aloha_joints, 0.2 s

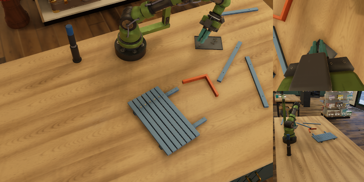R joints -56 52 39 89 -78 111 139, 124 353 48, 25 -57 -79, -92 -40 0, 11. Camera 1026 -385 1171, -53 22 -82, 38 92 -1
[-0.972, 0.911, 0.675, 1.548, -1.365, 1.938, 2.424, 0.12]

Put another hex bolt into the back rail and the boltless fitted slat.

[-0.969, 0.927, 0.685, 1.539, -1.386, 1.963, 2.423, 0.12]
